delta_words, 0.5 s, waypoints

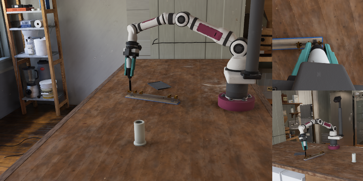R -56 381 1479, -15 97 -21, -81 0 58, 30. Camera 516, -1 31 95, 100 4 0

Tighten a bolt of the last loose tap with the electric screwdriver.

R down 4 tipaway 0 close 30
